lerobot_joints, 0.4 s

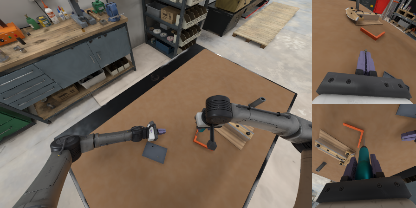R joints 75 52 -78 132 81 -104 78, 384 -223 291, 2 -13 -99, 0 99 -13, 34. L joints 47 31 -95 95 2 9 -133, 414 -47 82, 15 -96 -25, -98 -17 4, 2. Torso joints 393. Base. Head 0 60. Camera 226 0 766, 50 0 -87, 0 -100 0
{"right_j1.pos": 75.0, "right_j2.pos": 52.2, "right_j3.pos": -78.1, "right_j4.pos": 132.0, "right_j5.pos": 80.8, "right_j6.pos": -103.6, "right_j7.pos": 78.2, "right_grip.pos": 36, "left_j1.pos": 47.0, "left_j2.pos": 30.6, "left_j3.pos": -94.9, "left_j4.pos": 95.3, "left_j5.pos": 1.8, "left_j6.pos": 8.9, "left_j7.pos": -133.0, "left_grip.pos": 2, "t1.pos": 393.0, "forward.pos": 0.0, "left.pos": 0.0, "turn_left.pos": 0.0, "pan.pos": 0.1, "tilt.pos": 59.9}

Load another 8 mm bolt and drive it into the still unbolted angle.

{"right_j1.pos": 79.0, "right_j2.pos": 38.4, "right_j3.pos": -80.5, "right_j4.pos": 128.7, "right_j5.pos": 83.6, "right_j6.pos": -100.8, "right_j7.pos": 89.2, "right_grip.pos": 0, "left_j1.pos": 51.9, "left_j2.pos": 30.7, "left_j3.pos": -102.5, "left_j4.pos": 95.1, "left_j5.pos": -1.0, "left_j6.pos": 14.9, "left_j7.pos": -132.7, "left_grip.pos": 0, "t1.pos": 395.4, "forward.pos": 0.0, "left.pos": 0.0, "turn_left.pos": 0.0, "pan.pos": 0.1, "tilt.pos": 59.9}
